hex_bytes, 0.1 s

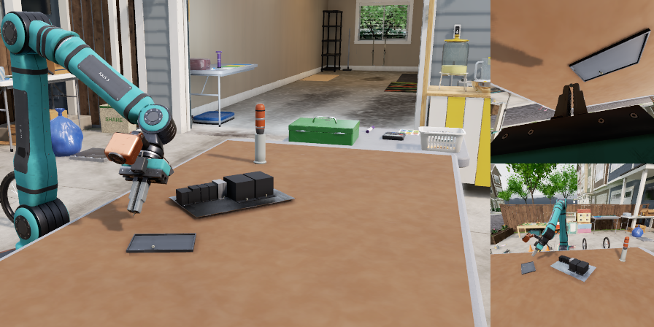R -264 406 1174, -18 78 -60, 96 0 -28, 6. Camera 475, 0 25 97, 100 0 0

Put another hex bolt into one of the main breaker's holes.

8337DE7D377483A74CFF9
